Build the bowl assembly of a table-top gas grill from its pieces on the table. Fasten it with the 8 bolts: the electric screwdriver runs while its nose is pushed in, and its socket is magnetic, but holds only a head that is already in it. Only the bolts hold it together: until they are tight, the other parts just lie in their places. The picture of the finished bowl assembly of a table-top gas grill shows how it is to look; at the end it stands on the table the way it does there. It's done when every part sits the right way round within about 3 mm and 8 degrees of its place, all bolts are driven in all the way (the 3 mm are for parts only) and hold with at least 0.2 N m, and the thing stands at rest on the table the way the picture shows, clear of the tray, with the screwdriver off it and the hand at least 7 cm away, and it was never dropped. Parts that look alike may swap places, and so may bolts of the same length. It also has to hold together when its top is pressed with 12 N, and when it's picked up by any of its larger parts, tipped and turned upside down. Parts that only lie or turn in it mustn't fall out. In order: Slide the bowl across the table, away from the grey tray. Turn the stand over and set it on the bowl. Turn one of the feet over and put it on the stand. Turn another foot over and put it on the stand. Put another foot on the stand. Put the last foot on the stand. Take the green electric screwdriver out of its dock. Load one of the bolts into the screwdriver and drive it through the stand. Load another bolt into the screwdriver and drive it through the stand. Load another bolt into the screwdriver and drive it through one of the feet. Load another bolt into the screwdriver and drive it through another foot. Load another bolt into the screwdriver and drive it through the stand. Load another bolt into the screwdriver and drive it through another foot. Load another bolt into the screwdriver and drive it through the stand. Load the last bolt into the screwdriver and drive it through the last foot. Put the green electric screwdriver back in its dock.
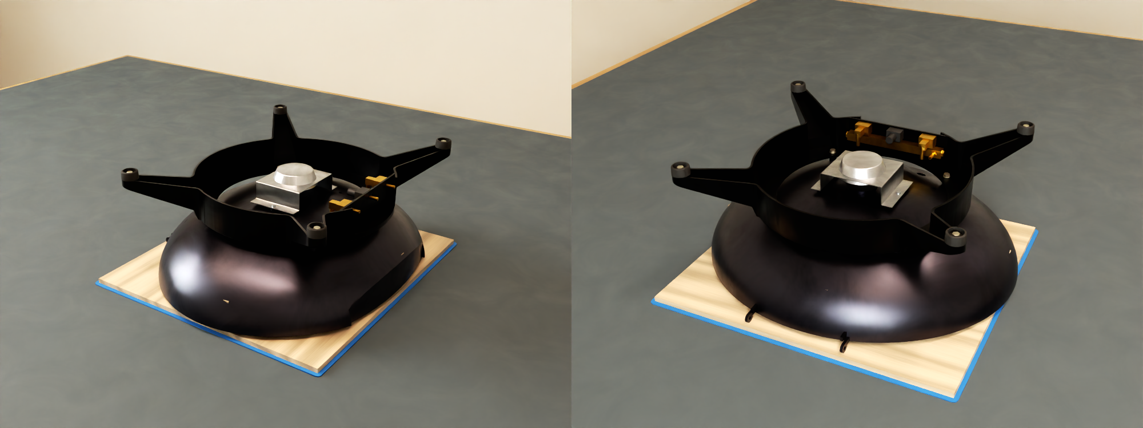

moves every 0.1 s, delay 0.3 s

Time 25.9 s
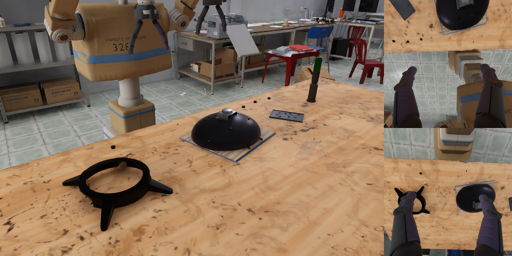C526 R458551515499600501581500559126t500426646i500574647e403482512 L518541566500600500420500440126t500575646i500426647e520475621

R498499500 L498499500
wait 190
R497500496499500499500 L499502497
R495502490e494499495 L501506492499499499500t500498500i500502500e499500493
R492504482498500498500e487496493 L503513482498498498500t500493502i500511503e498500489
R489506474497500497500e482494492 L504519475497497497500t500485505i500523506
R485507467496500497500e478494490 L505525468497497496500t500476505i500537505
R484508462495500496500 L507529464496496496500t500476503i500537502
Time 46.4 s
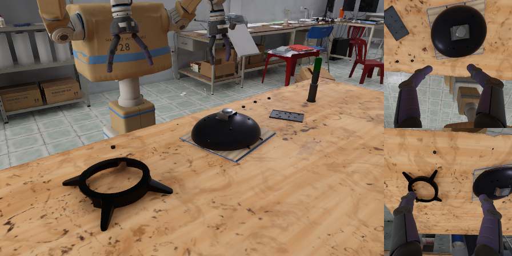C526 R445559482510599487581500559126t500426646i500574647e384482500 L526567535511599491427502432078t500549647i500455648e522486597

R491504481497501498500 L509530465495497496500
R494502489497500499500 L508530469495497496500
R496501495 L505528475496498497500e497532476
L503523484497498498500
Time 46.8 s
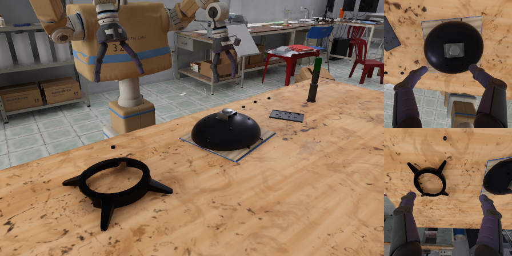C526 R439562467514597481581499559126t500426646i500574647e376485494 L529581519516598487431501428085t500551646i500450647e520495583

L502516493498499499500
L502510498
L501504501
hold
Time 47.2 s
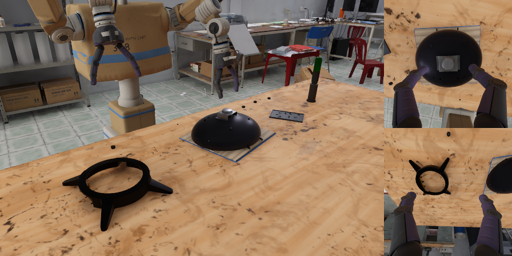C526 R438563465515597479581500559126t500426646i500574647e374486493 L531592509519597484433501425085t500551646i500449647e518506574

hold
hold
hold
hold
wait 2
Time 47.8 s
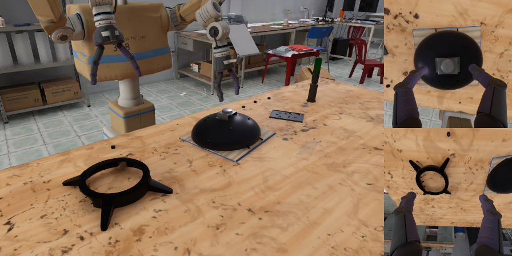C526 R438563465515597479581500559126t500426646i500574647e374486493 L532594508520597483433500425085t500551646i500449647e518508573

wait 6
L500502502t500499500i500501500
L500509503
L500518504t500496500i500503500
L501526504t500491500i500512500
L501528503499500500500t500485500i500520499
L500526502t500483499i500524497
L499521502t500507500i500491500
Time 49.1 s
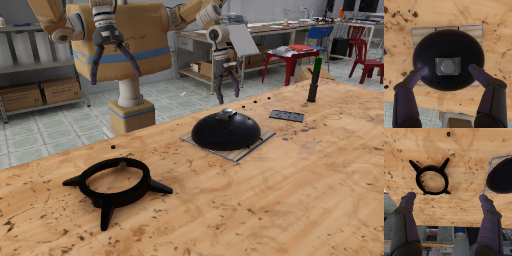C526 R438563465515597479581500559126t500426646i500574647e374486493 L532598509520597483433501425083t500550646i500450647e519510573

L499515502e504517497
L499511502
L500507502
L500503502
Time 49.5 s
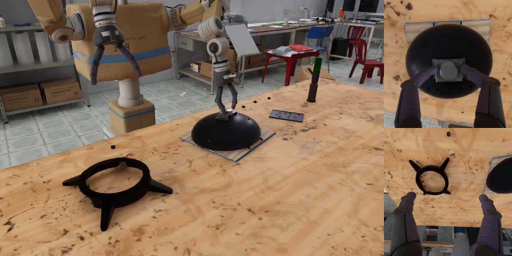C526 R438563465515597479581500559126t500426646i500574647e374486493 L532609509520597483433500425051t500536646i500469646e521517571

hold
hold
hold
hold
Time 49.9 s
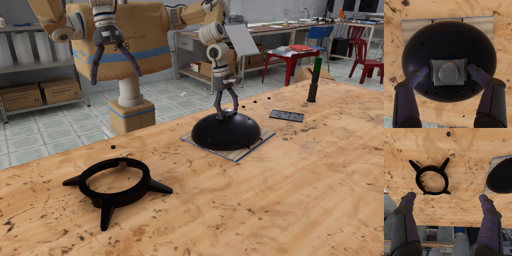C526 R438563465515597479581500559126t500426646i500574647e374486493 L532612510520596483433500425079t500548646i500452647e522520571

hold
Lt500494500i500505500
hold
Li500505500
Lt500496500i500505500
Lt500496500i500505500
Lt500496500i500505500
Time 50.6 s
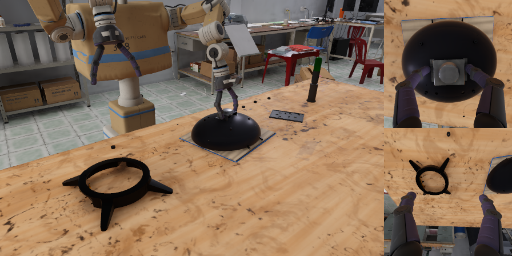C526 R438563465515597479581500559126t500426646i500574647e374486493 L532612510520596482433500425071t500543646i500456647e522520571

Lt500501500i500505500
Lt500501500i500505500
Li500505500
Li500501500
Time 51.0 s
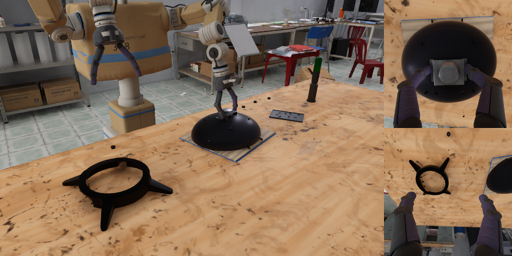C526 R438563465515597479581500559126t500426646i500574647e374486493 L532612509520596482433500425062t500540646i500461647e522520571

L499499501t500488499i500516497
Lt500477496i500531491
Lt500470492i500542484
hold
Lt500469491i500543482
Lt500470491
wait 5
L500498502
hold
L500496502
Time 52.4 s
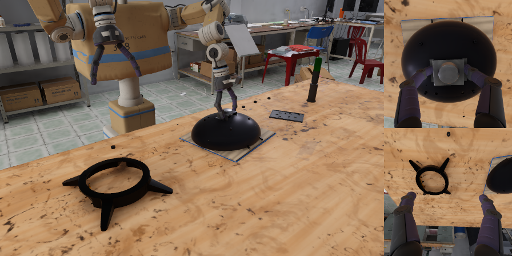C526 R438563465515597479581500559126t500426646i500574647e374486493 L532612509520596482433500425056t500538646i500465646e522521571

L500494502
L499492502
L496491503500501500500
L492490505e502499502
L487489507499502500500
L483491508500503500500
L480493507500503500500
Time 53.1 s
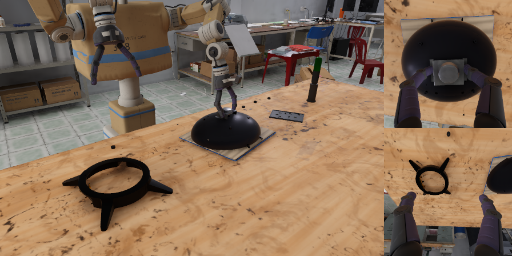C526 R438563465515597479581500559126t500426646i500574647e374486493 L531611510519597483433500426056t500538646i500465646e522520571

L478496507500503500500
L479496507500503500500
L480495508500503500500
L479495508500503501500
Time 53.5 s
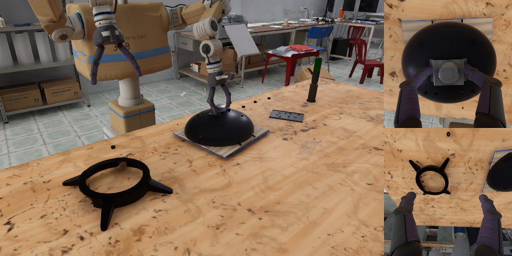C526 R438563465515597479581500559126t500426646i500574647e374486493 L524609512519596482430500428056t500538646i500465646e523518573

L478496507500503501500
L478497507500504500500
L479498508500504500500
L479497507500503500500
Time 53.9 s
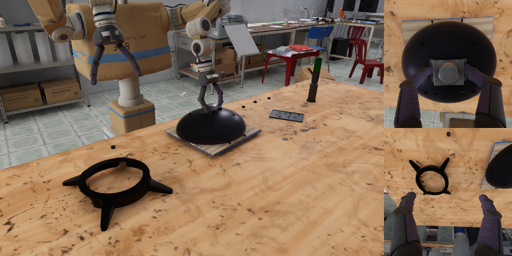C526 R438563465515597479581500559126t500426646i500574647e374486493 L516609515518597481427500432056t500538646i500465646e523517573

L479497507500503500500
L480497506500503500500
L482497506500503500500
L486497505500502501500
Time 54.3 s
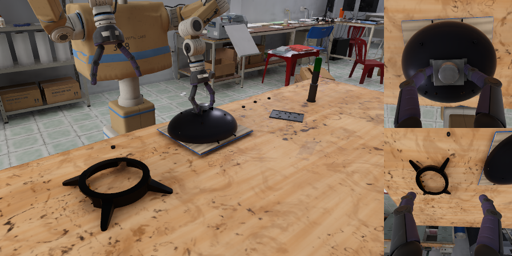C526 R438563465515597479581500559126t500426646i500574647e374486493 L508609517517596480424500435056t500538646i500465646e521516572

L491497504
L496498503
L498499502
L499500502
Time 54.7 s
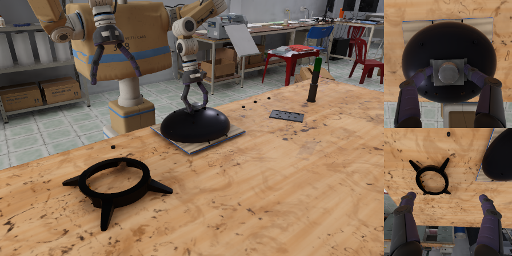C526 R438563465515597479581500559126t500426646i500574647e374486493 L501610519516597479422500438056t500538646i500465646e519516570

L499500502
L500500502
L500500501
L500500501
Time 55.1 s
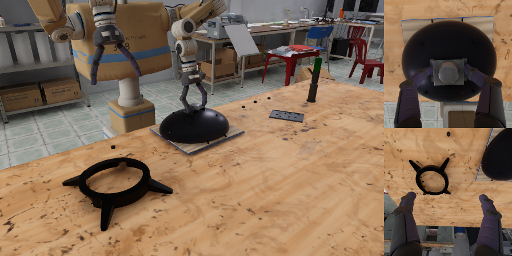C526 R438563465515597479581500559126t500426646i500574647e374486493 L500610519516597479422499438056t500538646i500465646e519516570

L499500502
hold
L499498502
L499498502500501500500
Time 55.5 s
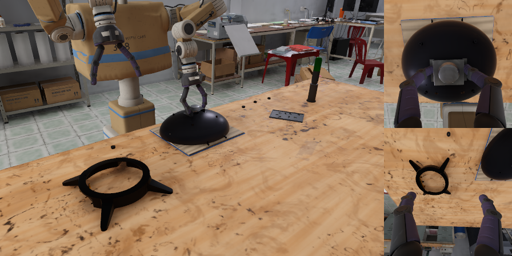C526 R438563465515597479581500559126t500426646i500574647e374486493 L500612519516597479422499438056t500538646i500465646e519518570

hold
L500498502500500500500
hold
hold
hold
